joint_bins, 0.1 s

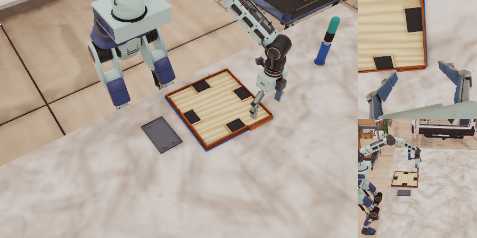R joints -18 62 3 60 -4 55 15, 651 221 66, 4 1 -100, -11 99 0, 124. Torso joints 355. Base. Camera 1215 -536 1099, -53 34 -78, 56 83 -1

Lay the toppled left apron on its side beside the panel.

130 136 127 116 130 135 132 236 128 128 128 128
